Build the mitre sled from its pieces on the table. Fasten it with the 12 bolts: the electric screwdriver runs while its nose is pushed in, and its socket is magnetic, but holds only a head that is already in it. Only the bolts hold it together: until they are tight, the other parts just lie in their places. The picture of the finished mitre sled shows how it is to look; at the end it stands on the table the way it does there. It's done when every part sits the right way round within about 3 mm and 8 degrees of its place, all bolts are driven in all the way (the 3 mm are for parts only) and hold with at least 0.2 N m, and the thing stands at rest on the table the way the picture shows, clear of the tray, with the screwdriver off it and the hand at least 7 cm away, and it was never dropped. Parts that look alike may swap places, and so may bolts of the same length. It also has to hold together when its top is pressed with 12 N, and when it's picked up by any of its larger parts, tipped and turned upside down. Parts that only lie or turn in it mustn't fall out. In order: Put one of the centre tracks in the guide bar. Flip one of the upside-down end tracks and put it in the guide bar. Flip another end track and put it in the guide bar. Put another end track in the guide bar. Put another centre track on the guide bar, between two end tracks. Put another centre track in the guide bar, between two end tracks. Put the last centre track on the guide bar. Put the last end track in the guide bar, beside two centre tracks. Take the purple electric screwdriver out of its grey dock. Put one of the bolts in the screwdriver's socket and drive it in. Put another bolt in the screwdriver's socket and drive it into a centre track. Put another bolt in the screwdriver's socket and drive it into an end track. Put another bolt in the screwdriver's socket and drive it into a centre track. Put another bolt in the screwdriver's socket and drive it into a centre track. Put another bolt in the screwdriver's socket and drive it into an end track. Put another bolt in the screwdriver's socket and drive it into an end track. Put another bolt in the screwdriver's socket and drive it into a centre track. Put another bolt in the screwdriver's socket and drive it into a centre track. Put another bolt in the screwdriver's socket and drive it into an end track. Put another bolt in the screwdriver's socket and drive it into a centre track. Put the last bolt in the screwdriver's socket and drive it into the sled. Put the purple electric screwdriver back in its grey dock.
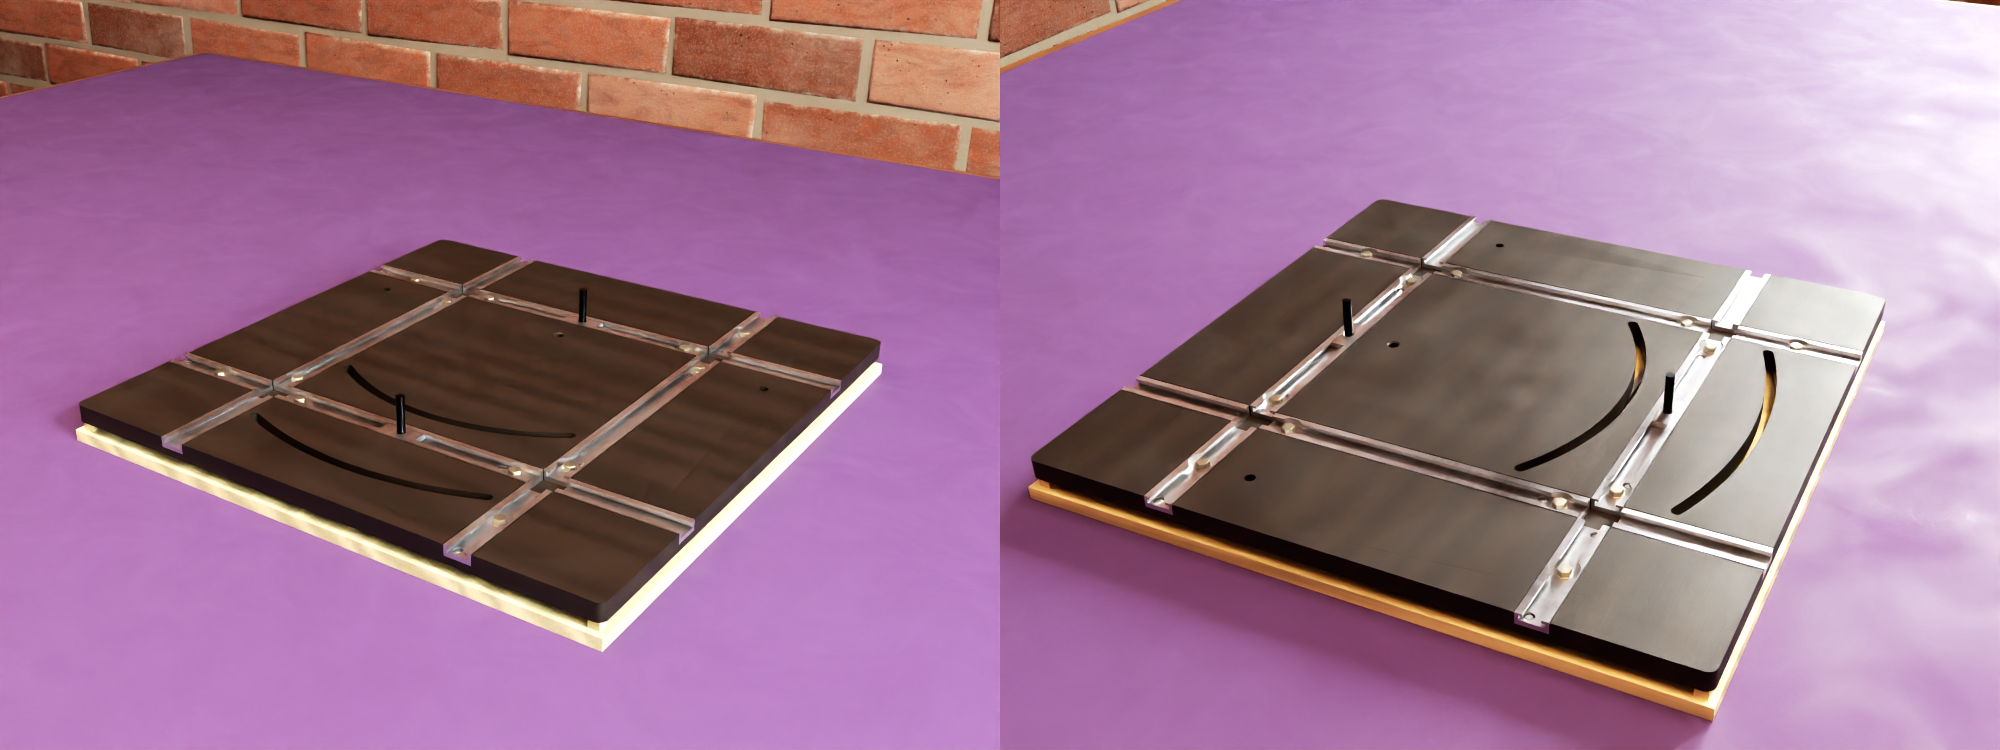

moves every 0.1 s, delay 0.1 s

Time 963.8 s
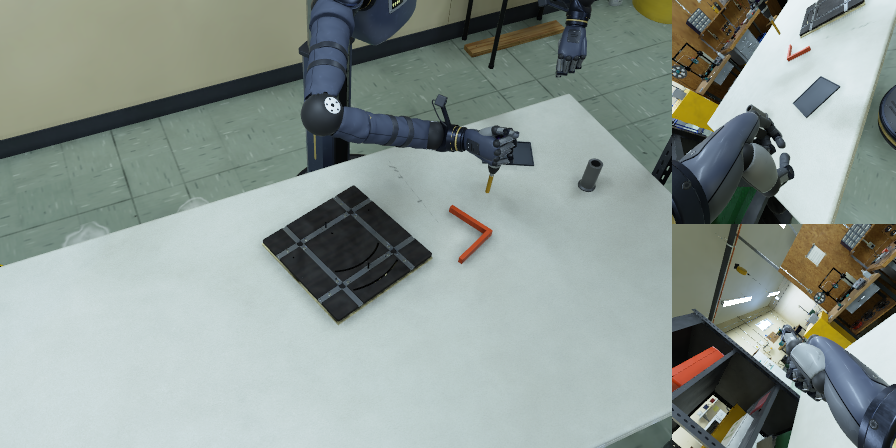C550 R615761543596486524521479404000t554600578i522535562m506531559r489527554l473539571e499742530 L661801655500600500518501598001t518465606i518441608m506456574r490460566l479461559e620769738

R495500496500501501500 L500500495500501500500 B500500558
R488500491500503501500 L499500487500502500500 B500500548
R482499486500504501500 L498499480501504500500 B500500535
R478499481500505501500e482491498 L498499474501505500500 B500500520
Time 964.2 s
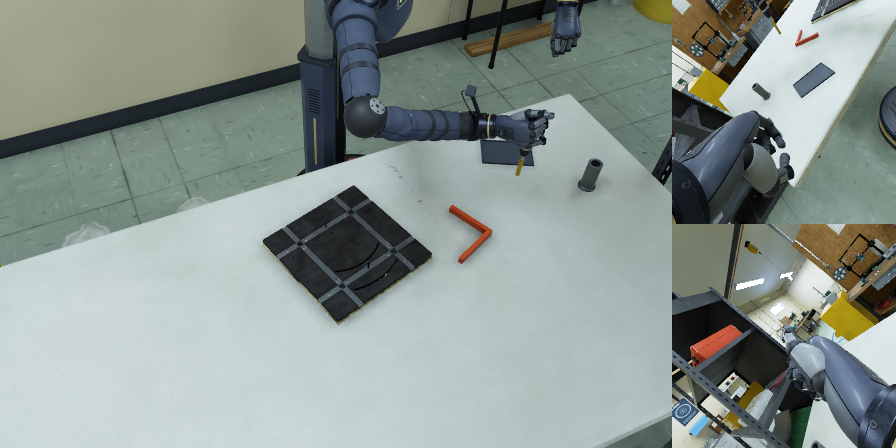C550 R629761555593486535532480408000t554600578i522535562m506531559r489527554l473539571e516741529 L662802672499600500506500600001t518465606i518441608m506456574r490460566l479461559e611769748

R476499477500506500500 L499499469500506499500
R476500478500505500500 L500500470500506499500
R481500484499504500500 L499499477500504500500
R489499492 L499499488500502500500
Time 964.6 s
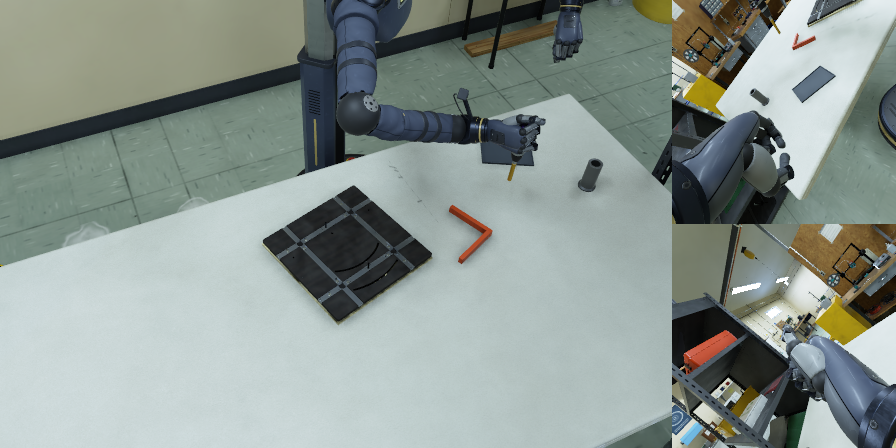C550 R621761547595486529526480406000t554600578i522535562m506531559r489527554l473539571e509738528 L662801662500600500513500599001t518465606i518441608m506456574r490460566l479461559e614770740

R496499498 L500500496500501500500
hold
hold
hold
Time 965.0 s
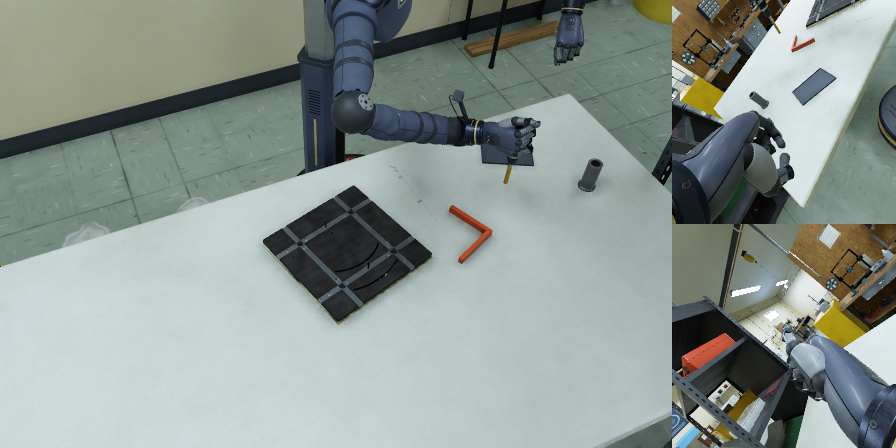C550 R620761547595486529525479406000t554600578i522535562m506531559r489527554l473539571e508737528 L662801660500600500514500599001t518465606i518441608m506456574r490460566l479461559e615770738

hold
L499500501
L500500501
R501499501
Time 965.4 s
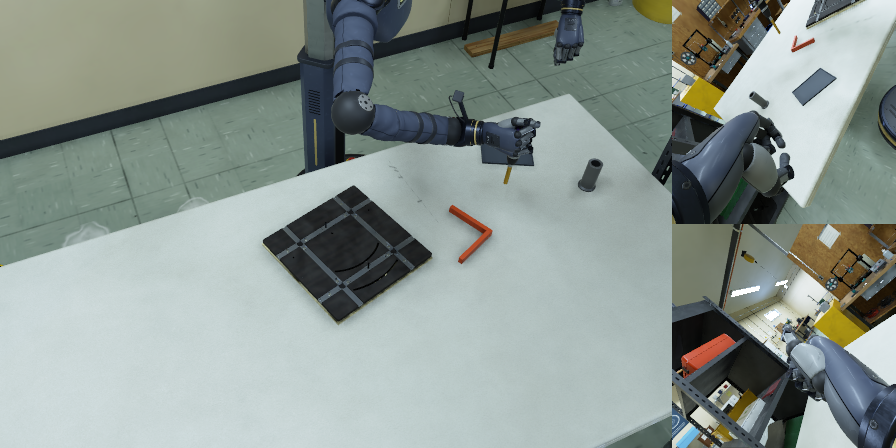C550 R620761546595486529525479406000t554600578i522535562m506531559r489527554l473539571e508737528 L662801661500600500514500599001t518465606i518441608m506456574r490460566l479461559e615770739

R506499503500499500500
R514499507500497500500
R527499514500495501500
R538499520500493501500 L500500500
